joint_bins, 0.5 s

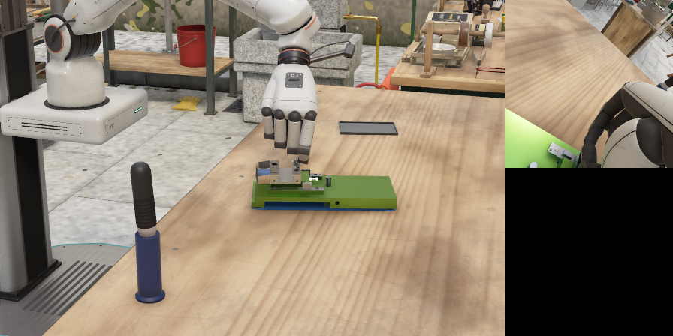R joints 21 50 57 -55 66 55, 768 -375 852, 0 0 -100, 22 -98 0, 0, tips 25 58 154, 27 74 156, 10 64 89, -14 61 80, -31 60 72. Torso joints 412. Base. Camera 1146 -1914 1415, -28 90 -34, 95 30 0

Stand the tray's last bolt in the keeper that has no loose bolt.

125 145 117 125 127 136 0 128 128 128 128 128 128 128 128 128 128 128 128 128 128 128 128 128 128 128
